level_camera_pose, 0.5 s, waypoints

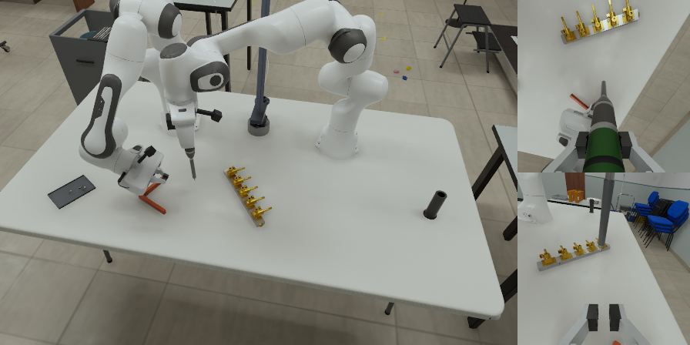R -311 928 866, 93 33 -18, -14 -12 -98, 12. L -203 729 856, 0 100 0, 19 0 -98, 31. Camera 1075, 1 72 70, 100 -2 0
R422732466593533482486488402012 L449682464500600500519500402031

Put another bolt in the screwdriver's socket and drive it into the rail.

R385739470569572488522464409012 L475694480500600500519500402000
